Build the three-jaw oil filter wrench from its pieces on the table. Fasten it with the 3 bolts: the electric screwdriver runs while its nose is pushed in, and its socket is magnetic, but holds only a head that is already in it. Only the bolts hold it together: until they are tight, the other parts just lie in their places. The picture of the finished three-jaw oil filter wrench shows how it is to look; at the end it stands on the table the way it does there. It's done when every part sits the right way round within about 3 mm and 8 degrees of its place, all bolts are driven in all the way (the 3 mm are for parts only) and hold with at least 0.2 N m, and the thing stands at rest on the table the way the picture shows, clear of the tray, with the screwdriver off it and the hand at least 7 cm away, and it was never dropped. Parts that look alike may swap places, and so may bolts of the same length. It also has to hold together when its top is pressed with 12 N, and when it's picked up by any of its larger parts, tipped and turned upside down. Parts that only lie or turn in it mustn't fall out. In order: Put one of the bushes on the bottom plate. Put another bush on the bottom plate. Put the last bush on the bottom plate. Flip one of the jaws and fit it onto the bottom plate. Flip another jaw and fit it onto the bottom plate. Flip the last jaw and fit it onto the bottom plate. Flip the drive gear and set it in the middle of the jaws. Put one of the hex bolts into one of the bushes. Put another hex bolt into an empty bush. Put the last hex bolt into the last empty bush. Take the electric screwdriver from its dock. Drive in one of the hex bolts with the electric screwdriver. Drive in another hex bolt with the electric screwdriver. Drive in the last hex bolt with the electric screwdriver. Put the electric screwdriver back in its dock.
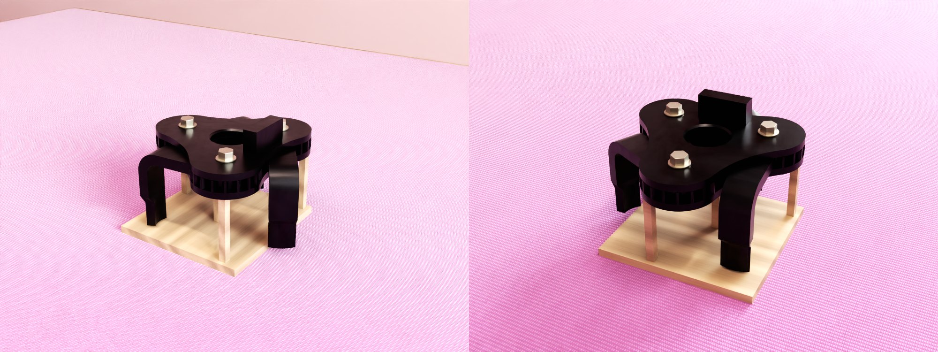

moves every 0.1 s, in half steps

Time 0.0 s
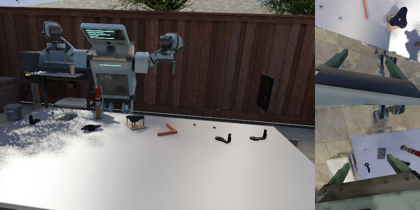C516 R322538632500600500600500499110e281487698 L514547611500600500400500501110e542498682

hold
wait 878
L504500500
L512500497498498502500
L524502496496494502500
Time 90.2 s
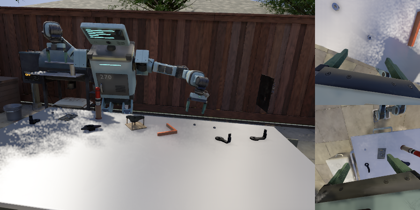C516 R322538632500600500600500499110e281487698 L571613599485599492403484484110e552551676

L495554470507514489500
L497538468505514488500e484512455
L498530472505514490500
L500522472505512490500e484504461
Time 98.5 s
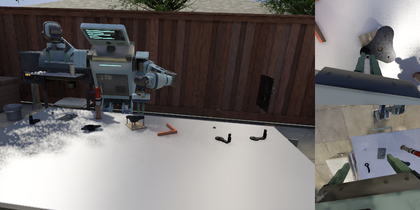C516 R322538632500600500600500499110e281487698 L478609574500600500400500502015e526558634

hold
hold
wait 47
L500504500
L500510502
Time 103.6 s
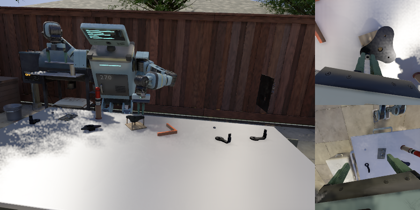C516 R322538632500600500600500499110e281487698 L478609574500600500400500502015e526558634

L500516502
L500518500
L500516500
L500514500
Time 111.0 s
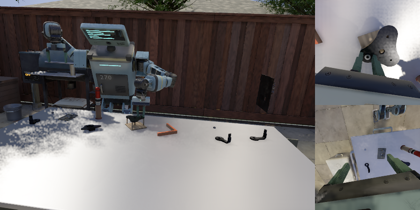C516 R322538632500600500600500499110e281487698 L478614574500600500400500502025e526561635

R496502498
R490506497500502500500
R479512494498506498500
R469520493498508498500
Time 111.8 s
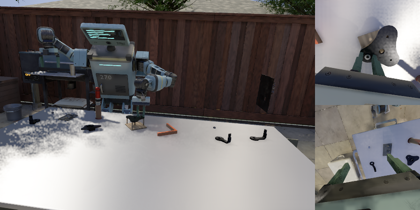C516 R309549629503600497599496488110e274497700 L478614574500600500400500502025e526560635

R447566487498514496500
R449574487500512498500e470566501
R455584488500510498500e469570495 Le500494498
R463592487502508498500e471576493
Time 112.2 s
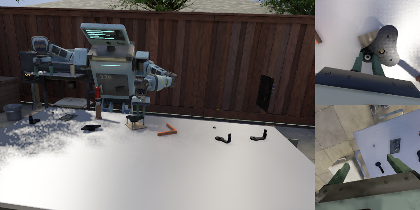C516 R298566626506600496598493479110e267512700 L478613574500600500400500502025e526560635

R473598486e477578486
R485604485502502500500e480580480
R497600486502500500500e486578475
R507600485504496502500
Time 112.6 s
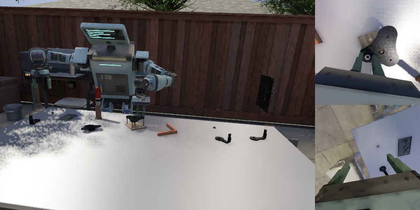C516 R296588623507600498597493478110e263529697 L478614574500600500400500502025e526559635

R517600484504494502500
R525592486502492504500
R533586485500488504500e503566464
R537576487500486504500
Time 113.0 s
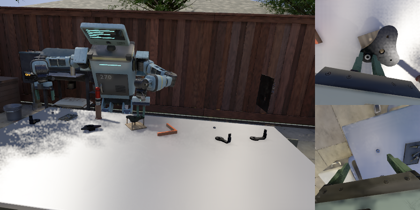C516 R301608620504600500599496486110e263544689 L478614574500600500400500502025e526559635

R537564485498488504500e509546463
R535560491500488504500
R533546489498488504500e509530469
R529538491498490504500
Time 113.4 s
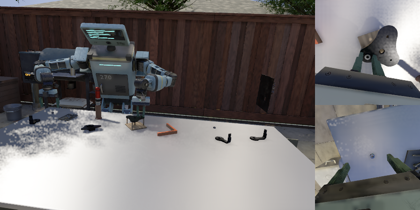C516 R309620617501600500600499495110e265554681 L478614574500600500400500502025e526560635

R523528492498492502500
R518520496500494502500e505512486
R510510499500496502500
hold
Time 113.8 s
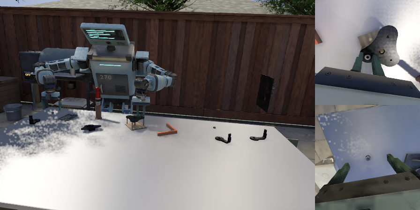C516 R312623617500600500600500499110e266557677 L478614574500600500400500502025e526560635

R500502500
hold
R500500500
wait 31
R500500500500500500496
hold
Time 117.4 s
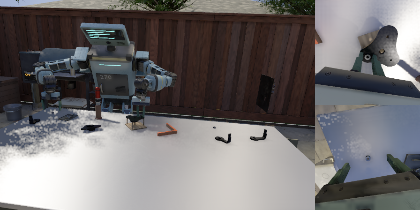C516 R312623617500600500600500499106e266557677 L478614574500600500400500502025e526560635

R500500500500500500485
R500502500
R502504500500500500481
R502504500
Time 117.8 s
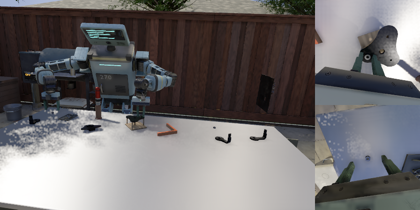C516 R312624617500600500600500499075e266557677 L478614574500600500400500502025e526560635

R502504498500500498474
R500506500
R500506500498498500475
R500506500
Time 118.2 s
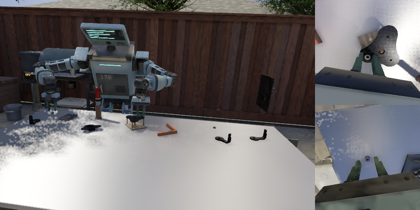C516 R312625616500600499600500499035e266557677 L478614574500600500400500502025e526560635

R500506500500500500488
R502508500
R502512502
R502516502
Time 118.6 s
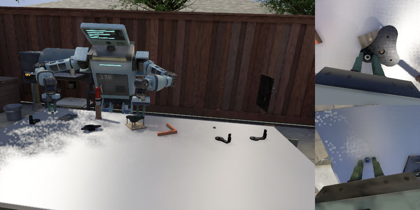C516 R313627617500600500600500499027e266558677 L478614574500600500400500502025e526560635

R500516500
R500512500
R500506500
hold
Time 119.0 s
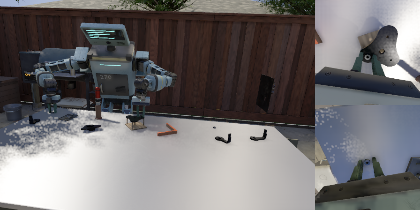C516 R313629617500600500600500499027e267559677 L478614574500600500400500502025e526560635

R500500500500500500484
hold
hold
hold
hold
R500500500500500500494
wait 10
R500494500 L500494500
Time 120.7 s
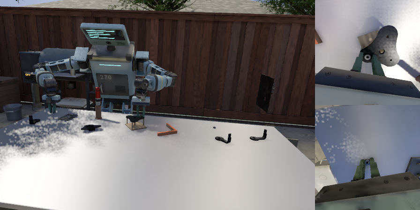C516 R313629617500600500600500499015e267559677 L478614574500600500400500502025e526560635

R500484500 L500486502
R500466500 L498472498
R498450500 L493462495500500500505
R494432497 L479458486500494500500
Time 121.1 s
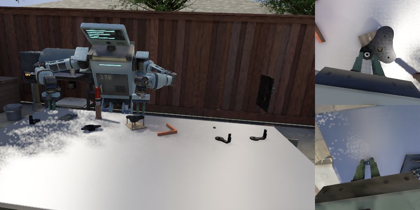C516 R313622617500600499600500499015e266557678 L478608574500600500400500502028e525558634

R488418495 L462462477500484500513
R483410493 L454472474502470500500
R481408492 L455478474502456500510
R481406490 L454482474500448500500
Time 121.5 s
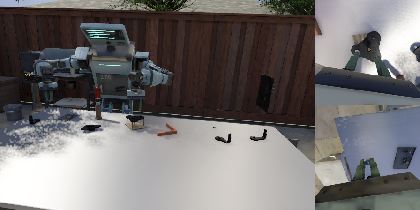C516 R309603615500600499600500499015e265551679 L469602569500600501402500480051e517556627

R481406492 L454484474498448500507
R479408492 L456486476498456500500e459490473
R479408492 L462488477500466500500
R479410492 L471494485500476500500
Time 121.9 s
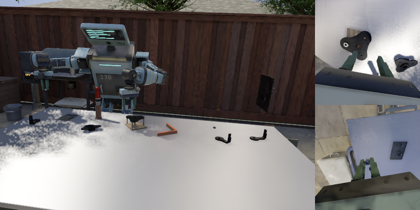C516 R305583614501600500600499499015e265548677 L459599563500600500414500449058e508555622

R479414490e506486475 L481496492500484500500
R481424490 L492500497
R485436493e504480482 L500500498498498500505
R490456497e501474492
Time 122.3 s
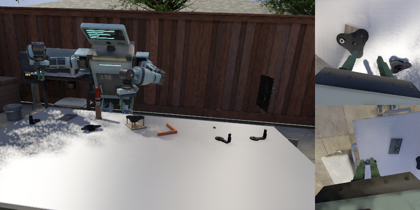C516 R301566612501600500600499499015e266544672 L457598562500600500418500443061e506554621

R494472499 L500500500500500500500
R496488498e500488500 L500500500500500500497
R500496498
R500500500
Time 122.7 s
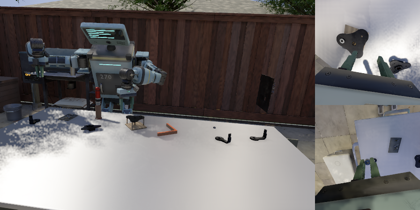C516 R300562611500600500600500499015e266541672 L457598562500600500418500443060e506554621

hold
hold
hold
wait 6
B500501500
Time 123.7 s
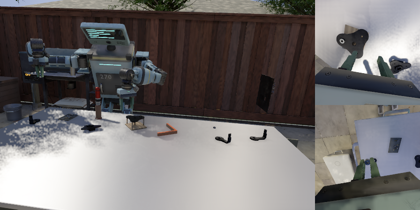C516 R300562611500600500600500499015e266541672 L457598562500600500418500443060e506554621

B501503500
B501505500
B502507500
B502509500
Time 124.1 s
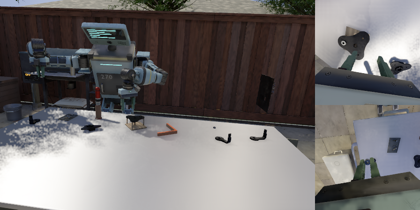C516 R302562611500600500600500499015e268541672 L459598562500600500418500443060e508554620

B503511500
B503513500
B504516500
B505518500
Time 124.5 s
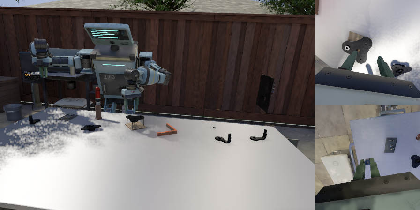C516 R308562609500600500600499499015e273541670 L465598560500600500418500443060e513554619

B505520500
B505521500
B506523500
B506525500
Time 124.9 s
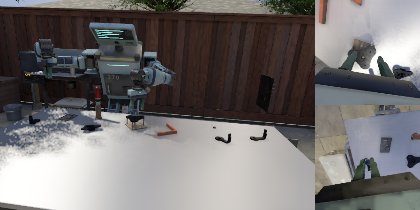C516 R318562607500600500600500499015e283541668 L475598558500600500418500443060e523554616

B507527500
B507529500
B508530500
B508531500
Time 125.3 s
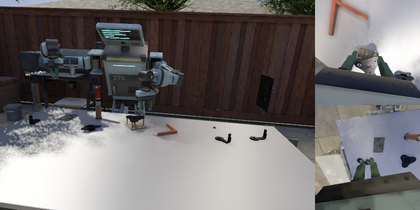C516 R331562603500600500600500499015e295541664 L488598554500600500418500443060e535554613

B508533500
B508534500
B509535500
B509536500
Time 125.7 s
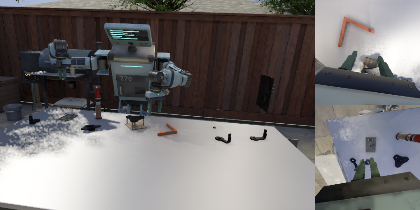C516 R346562600500600500600500499015e310541661 L503598550500600500418500443060e550554609

B510537500
B510538500
B510539500
B509540500
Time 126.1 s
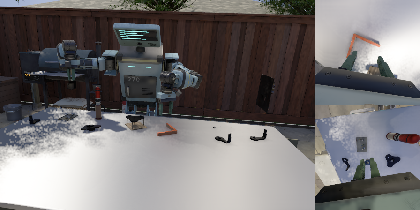C516 R362562595500600500600500499015e326541656 L519598546500600500418500443060e566554605

B510540500
B510540500
B510540500
B510540500
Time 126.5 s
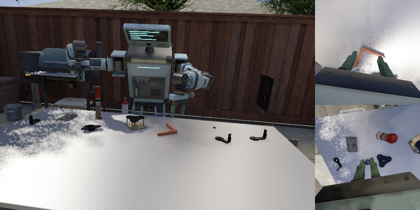C516 R380562590500600500600500499015e344541652 L537598541500600500418500443060e583554600

B510540500
B510541500
B510541500
B510540500
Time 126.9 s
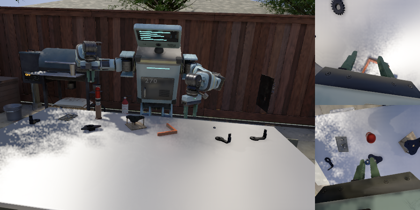C516 R398562586500600500600500499015e361541647 L555598537500600500418500443060e601554596

B510539500
B510538500
B510538500
B509537500
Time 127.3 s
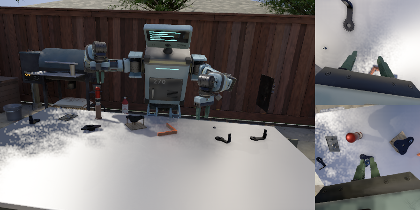C516 R414562581500600500600500499015e378541643 L571598532500600500418500443060e618554591

B509536500
B509535500
B509534500
B508533500
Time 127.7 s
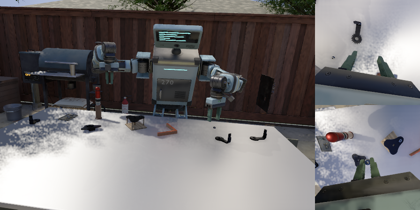C516 R429562577500600500600500499015e393541638 L586598528500600500418500443060e633554587

B508532500
B507530500
B507528500
B507527501
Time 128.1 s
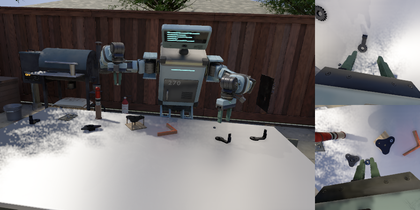C516 R442562574500600500600500499015e407541635 L599598525500600500418500443060e647554584

B507525500
B506523500
B505522500
B505520500
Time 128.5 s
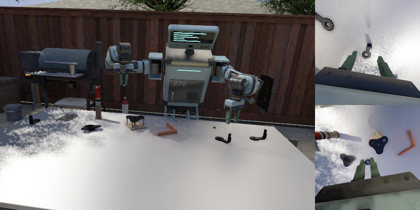C516 R452562571500600500600500499015e417541632 L609598522500600500418500443060e657554581

B504517500
B504515500
B503514500
B503512500
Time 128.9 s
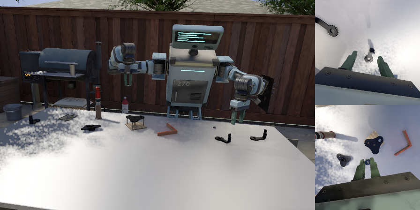C516 R459562570500600500600500499015e424541630 L616598521500600500418500443060e664554579

B502509500
B502507500
B501505500
hold
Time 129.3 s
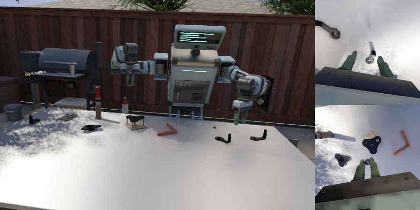C516 R462562569500600500600500499015e427541630 L618598520500600500418500443060e667554579

hold
hold
hold
hold
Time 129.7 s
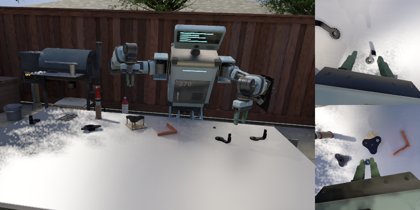C516 R461562569500600500600500499015e427541630 L618598520500600500418500443060e667554579

hold
hold
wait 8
R500504500
R500512502
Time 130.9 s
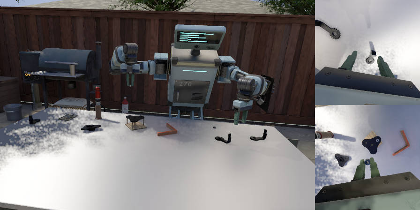C516 R462563569500600500600500499015e427541630 L618598520500600500418500443060e667554579

R498526504
R497546506
R497566508
R499584508
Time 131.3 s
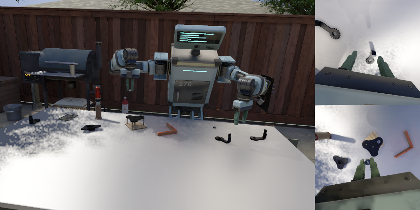C516 R461572570500600500600500499015e426542634 L618598520500600500418500443060e667554579

R499594508
R499600508
R497594508
R497580508
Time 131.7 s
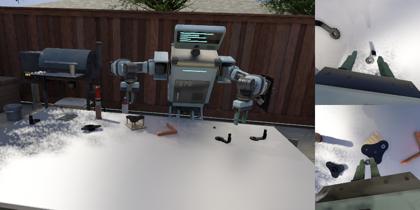C516 R461593572500600500600500499015e425544640 L618598520500600500418500443060e667554579

R497566506500502502500
R499560506
R498552504500500500500
R498536502
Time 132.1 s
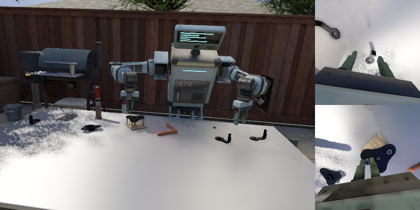C516 R460607573500600500600500499015e425545641 L618598520500600500418500443060e667554579

R500522500
hold
hold
hold
hold
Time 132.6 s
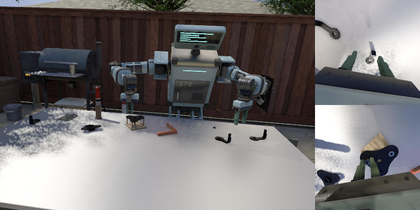C516 R460609573500600500600500499015e425546641 L618598520500600500418500443060e667554579

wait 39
R500502500
R500508500
R500514500
R500516500
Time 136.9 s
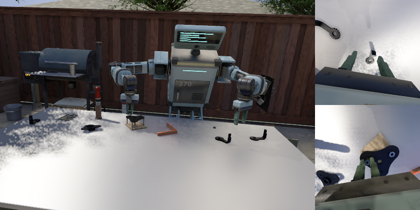C516 R460611573500600500600500499015e425546641 L618598520500600500418500443060e667554579

R500516500
R500514502
R500510502
hold
